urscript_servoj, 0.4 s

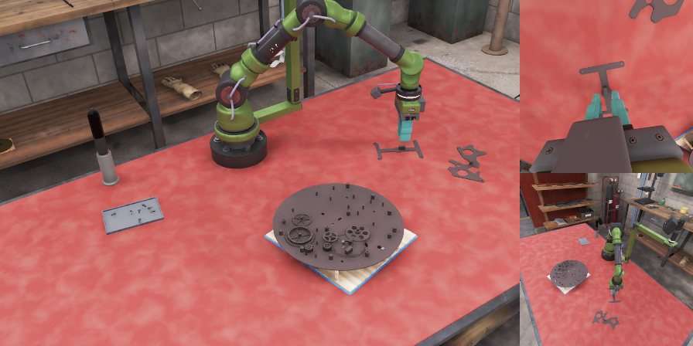R joints -53 39 6 88 -21 62 -17, 265 400 55, 0 0 -100, 87 -50 0, 21. Camera 1238 -579 917, -72 37 -59, 50 87 -6
servoj([-0.9175, 0.6834, 0.0978, 1.5419, -0.3738, 1.0834, -0.2968])
rq_move(199)

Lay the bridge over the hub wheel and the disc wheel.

servoj([-0.9221, 0.7058, 0.0976, 1.5391, -0.3684, 1.0564, -0.2817])
